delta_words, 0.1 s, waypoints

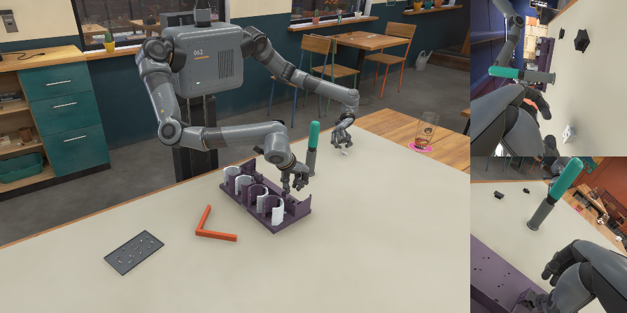R 188 653 884, 0 100 0, 80 0 61, 23, tips 17 27 123, 25 66 125, 6 66 125, -13 40 67. L 477 695 1230, 20 70 -69, 83 26 50, 13, tips 17 -26 108, 26 -67 109, 6 -44 75, -13 -40 67. Base. Camera 731, -1 51 86, 100 1 0

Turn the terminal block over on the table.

R right 0 open 1t500500500i500500500m500500500r500501500 L right 1 down 6 tipaway 1 open 1t500500500i500500500m500500500r500500500 B500500500
